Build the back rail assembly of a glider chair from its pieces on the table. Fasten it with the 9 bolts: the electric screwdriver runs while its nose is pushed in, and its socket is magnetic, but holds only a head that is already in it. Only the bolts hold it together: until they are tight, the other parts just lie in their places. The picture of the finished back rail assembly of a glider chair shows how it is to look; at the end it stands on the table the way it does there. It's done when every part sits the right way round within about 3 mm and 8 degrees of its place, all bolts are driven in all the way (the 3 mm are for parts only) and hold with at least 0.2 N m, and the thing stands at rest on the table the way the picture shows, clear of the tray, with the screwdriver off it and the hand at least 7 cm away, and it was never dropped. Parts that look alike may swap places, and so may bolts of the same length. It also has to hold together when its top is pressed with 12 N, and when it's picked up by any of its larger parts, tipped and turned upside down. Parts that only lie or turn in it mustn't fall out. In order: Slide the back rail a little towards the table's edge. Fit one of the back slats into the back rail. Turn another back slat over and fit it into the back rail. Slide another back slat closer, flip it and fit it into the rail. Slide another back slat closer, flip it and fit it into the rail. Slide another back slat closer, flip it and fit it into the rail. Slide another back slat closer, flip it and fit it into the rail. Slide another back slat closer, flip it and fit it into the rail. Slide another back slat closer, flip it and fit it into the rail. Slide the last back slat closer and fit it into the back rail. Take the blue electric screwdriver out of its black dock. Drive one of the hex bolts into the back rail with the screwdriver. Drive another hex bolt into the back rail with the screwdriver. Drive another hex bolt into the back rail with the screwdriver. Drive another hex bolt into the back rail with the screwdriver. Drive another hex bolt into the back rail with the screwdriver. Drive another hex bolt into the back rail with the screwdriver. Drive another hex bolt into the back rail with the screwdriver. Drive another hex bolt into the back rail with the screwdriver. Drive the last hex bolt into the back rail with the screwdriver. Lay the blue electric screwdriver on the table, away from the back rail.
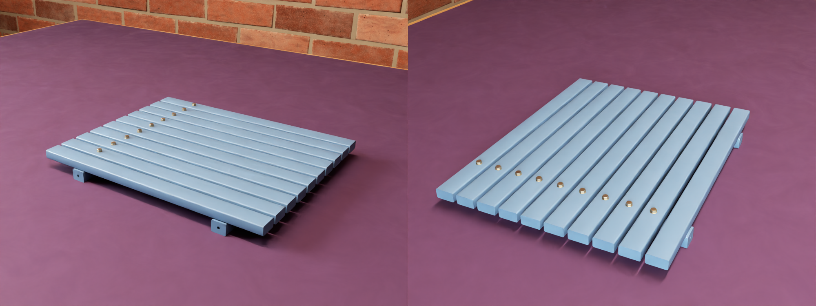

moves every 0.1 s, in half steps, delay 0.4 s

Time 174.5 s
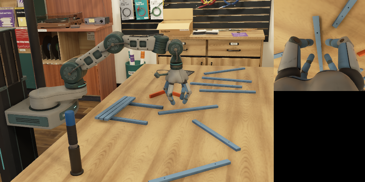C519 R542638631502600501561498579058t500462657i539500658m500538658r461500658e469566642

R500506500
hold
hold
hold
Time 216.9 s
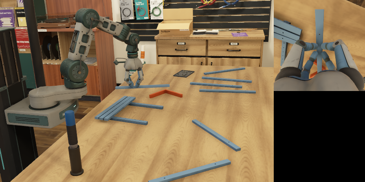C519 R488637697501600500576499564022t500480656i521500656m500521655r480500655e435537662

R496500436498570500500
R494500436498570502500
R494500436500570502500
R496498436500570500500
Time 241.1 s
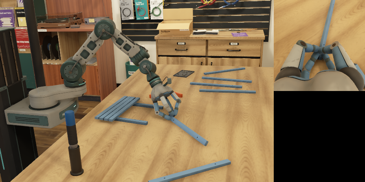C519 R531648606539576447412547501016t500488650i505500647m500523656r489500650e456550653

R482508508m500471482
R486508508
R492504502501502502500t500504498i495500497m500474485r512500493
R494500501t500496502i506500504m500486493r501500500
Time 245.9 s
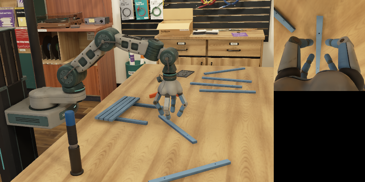C519 R529641595500600500594500467058t500461657i539500657m500539657r462500658e463557617

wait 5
R501508497500502500500
R500518493500504500500
R501526490500506500500
R500530488500506500500
R499528491500504500500
R500524496
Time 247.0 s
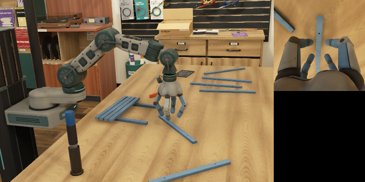C519 R529642595500600500594500466058t500461657i539500657m500539657r462500658e463558617

R499518498500502500500
R500512500
R500508500
R500506500
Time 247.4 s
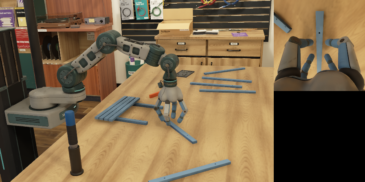C519 R529648593500600500593500463058t500461657i539500657m500539657r462500658e465560615

R500504500
hold
hold
hold
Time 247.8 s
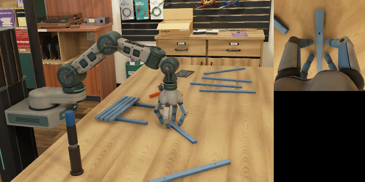C519 R529651592500600500592500462058t500461657i539500657m500539657r462500658e465561615

hold
hold
R500500500
R500496500
R500494500
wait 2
Rt500505500i495500500m500495500r505500500
hold
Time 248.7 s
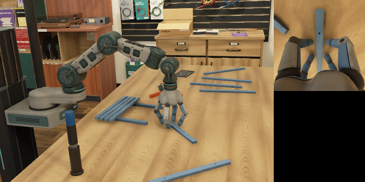C519 R529650592500600500592500462058t500461657i539500657m500539657r462500658e465561615

Rt500505500i495500500r506500500
Rt500505500i495500500m500495500r506500500
Rt500505500i495500500m500495500r506500500
Rt500505500i495500500m500495500r506500500
Rt500505500i495500500m500495500r506500500
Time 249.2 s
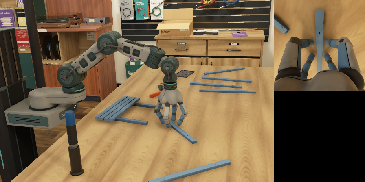C519 R529650592500600500592500462052t500465657i536500657m500536657r465500658e465561615

Rt500505500i495500500m500495500r506500500
Rt500505500i495500500m500495500r506500500
Rt500505500i495500500m500495500r506500500
Rt500501500i499500500m500499500r502500499
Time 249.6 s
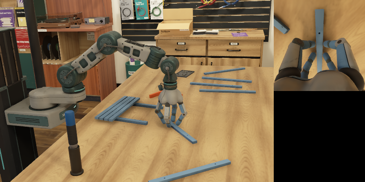C519 R529650592500600500592500462041t500471657i530500657m500530657r471500658e465561615

Rt500504498i492500497m500492497r509500496
Rt500507496i487500494m500487494r514500493
Rt500504498i492500496m500492496r508500496
hold
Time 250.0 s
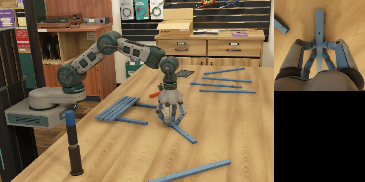C519 R529650592500600500592500462031t500476658i526500658m500526658r476500659e465561615

Rt500502500i496500499m500496499r506500498
Ri494500498m500494498r507500497
Rt500503499i493500498m500493498r508500497
Rt500504498i492500497m500492497r510500496
Rt500505498i491500496m500491496r511500495
Rt500505497i489500495m500490495r512500494
Rt500506497i488500494m500488494r513500494
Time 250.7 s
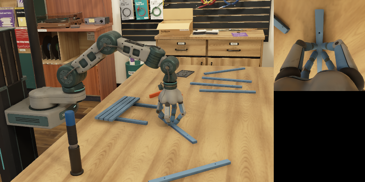C519 R529649592500600500592500462022t500480656i521500656m500521656r480500656e465561615

Rt500507497i487500494m500487494r514500493
Rt500508496i486500493m500486493r515500492
Rr516500492
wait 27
R500498500
R500490500
R500478500
R500468500
R498458501
R498454508
R492462526500496500500
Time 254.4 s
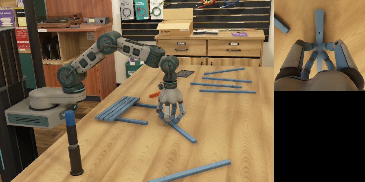C519 R529648592500600500593500462022t500480656i521500656m500521656r480500656e465560615

R486476548500494500500e485472537
R479488570500494500500
R474496587500492500500
R472500595500490500500
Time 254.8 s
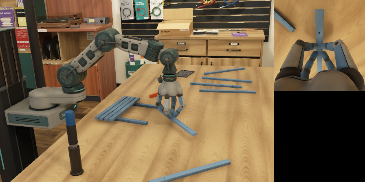C519 R529640594500600500593500462022t500480656i521500656m500521656r480500656e463558616

R471500601500490500500
R470498603500490500500
R470498603501490502500
R470500603501490502500
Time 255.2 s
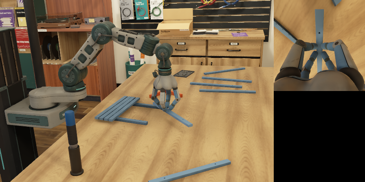C519 R524638609501600500595499467022t500480656i521500656m500521656r480500656e459551625

R469502602498490501500
R469500602498490501500
R469500602501490502500
R469500602501490502500
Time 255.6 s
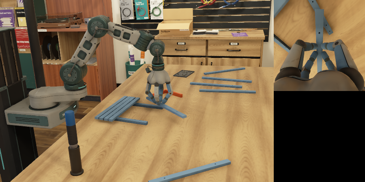C519 R518638631500600500597500474022t500480656i521500656m500521656r481500656e452545637

R468502600500490500500
R471500601500490500500
R471500601500490500500
R472500602501488502500
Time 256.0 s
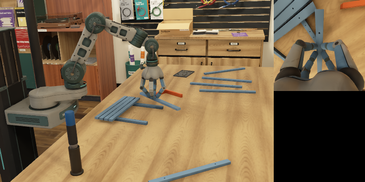C519 R512638652500600500598500481022t500480655i521500656m500521656r481500656e447542648

R469500602503490501500
R469500602502490499500
R467498603500490500500
R467498603500490500500
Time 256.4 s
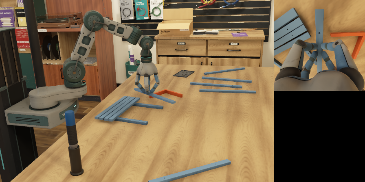C519 R505638673500600499599500489022t500480655i521500656m500521656r481500656e443540658

R471498601500490500500
R471498601500490500500
R469500602500488500500
R469502602502488499500
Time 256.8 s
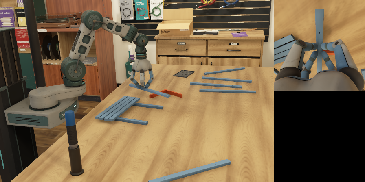C519 R498638695500600500600500496022t500480655i521500656m500521656r481500656e440540669

R469500602502490499500
R469500602502490499500
R469500602500490500500
R471502601500490500500
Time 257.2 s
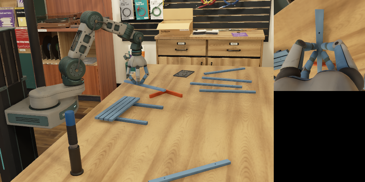C519 R492638717500600500600500504022t500480655i521500656m500521656r481500656e438542679

R472502602500490500500
R470502603502490499500
R467500603502490499500
R469500597502490499500
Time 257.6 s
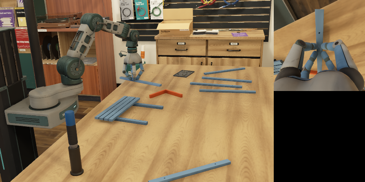C519 R486638738500600500599500511022t500480655i521500656m500521656r481500656e436546691

R472500591502490499500
R479502579502492499500
R481506567500494500500
R486516548500496500500
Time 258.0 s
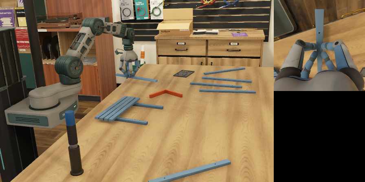C519 R479639760500600500598500518022t500480655i521500656m500521656r481500656e435553705

R491522533502496499500
R497524518m500496498r504500498
R499524510
R500520504
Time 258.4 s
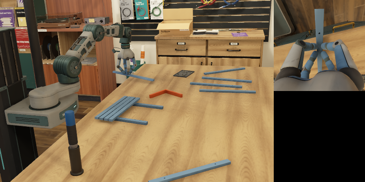C519 R475640776500600500597500524015t500481655i521500656m500515653r488500653e434564716

R500516500
R499510498
hold
R500500500
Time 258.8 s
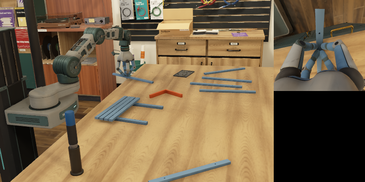C519 R474645779500600500597500525013t500480655i521500656m500512652r491500651e434569720

hold
hold
R502500499
hold
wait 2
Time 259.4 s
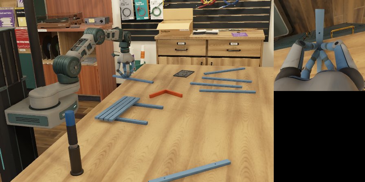C519 R474647779500600500597500525013t500480655i521500656m500512652r491500652e434569720

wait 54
Ri485500492m500495497r505500497
R500502500t500516492i475500485m500485491r515500490
R500504500t500520489i468500479m500479486r521500485
R500506500t500520488m500479486
R500506500m500480486
R500506500
R500504500
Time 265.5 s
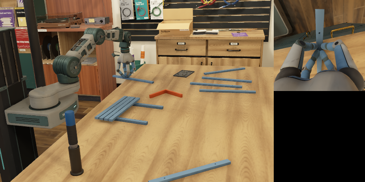C519 R474647779500600500597500525012t500480655i521500656m500511651r492500651e434569720

R499502498t500517491i473500483m500485490r514500490
Rt500506497i488500493m500499499r499500499
Rt500495501i503500500m500513505r483500506
Rt500492502i507500502m500516506r480500507
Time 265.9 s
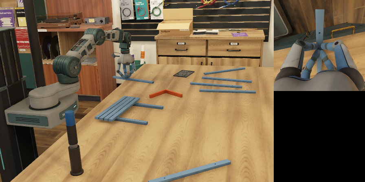C519 R474649779500600500597500525011t500480655i520500656m500511651r493500650e434570720

Rt500491502i508500502
Rt500494502i508500502m500512504r488500504
R502504499t500494501i508500501m500510502r487500503
R500502500t500498500i503500500m500505500r495500500
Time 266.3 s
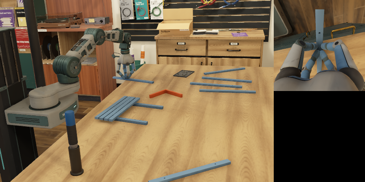C519 R474649779500600500597500525014t500480655i521500656m500513652r490500651e434570720

Rt500491500i509500500m500510500r490500500
R500498500
R493496504
R483496510
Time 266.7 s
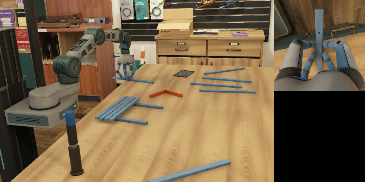C519 R474649779500600500597500525039t500471658i529500658m500529657r472500658e434570720

R468498516
R461498521
R459498524
R459498524
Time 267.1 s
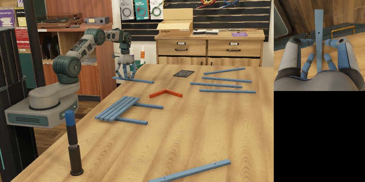C519 R474649780500600500597500525056t500462658i537500658m500538657r463500658e434570721

R462502522
R469504518
R474506515
R479508512
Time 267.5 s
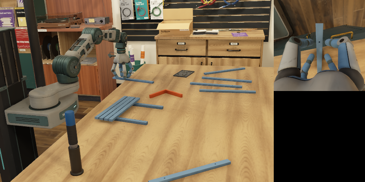C519 R466648784500600500597500525058t500462658i538500658m500539658r462500658e430569723

R483510507
R489510504
R493506504
R497504502
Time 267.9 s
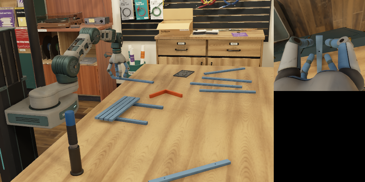C519 R459649788500600500597500525058t500462658i538500658m500539658r462500658e426569725

R498502501
hold
hold
hold
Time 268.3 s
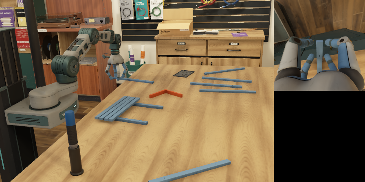C519 R457651789500600500597500525058t500462658i538500658m500539658r462500658e425570726

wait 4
Rt500505500i495500500m500495500r506500500
hold
Rt500505500i495500500m500495500
Rt500505500i495500500m500495500r506500500
Rt500505500i495500500m500495500r506500500
Rt500505500i495500500m500495500r506500500
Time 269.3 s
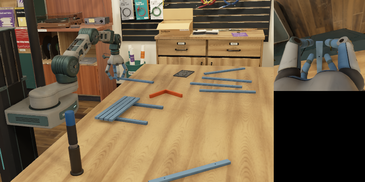C519 R456652789500600500597500525054t500464658i536500658m500537658r464500658e425570726

Rt500505500i495500500m500495500r506500500
Rt500505500i495500500m500495500r506500500
Rt500505500i495500500m500495500r503500500
Rt500502499i497500499m500498499r503500499
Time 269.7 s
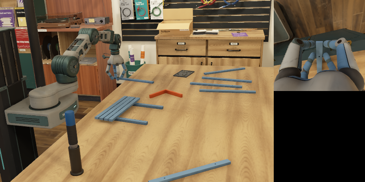C519 R456652789500600500597500525042t500470658i530500658m500531657r471500658e425570726

Rt500505497i491500496m500491496r510500495
Rt500509495i484500492m500485493r516500492
Rt500511495i482500491m500483492r518500491
Ri483500492r517500492
Rt500509496i484500493
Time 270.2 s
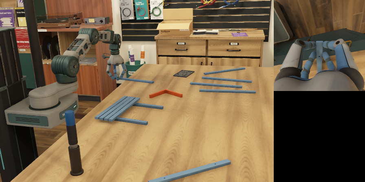C519 R456652789500600500597500525034t500475658i527500658m500527658r474500658e425570726

hold
hold
hold
hold
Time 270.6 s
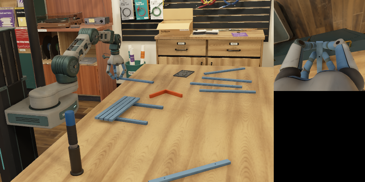C519 R456652789500600500597500525030t500476656i525500657m500525657r476500657e425570726

hold
R500498500
R499490498505500497500
R498484497512500493500
R497480495517500490500
R497486495519500489500e479444468
R498492497525500483500t500508497
R496498498532500479500
R499500494541500476500
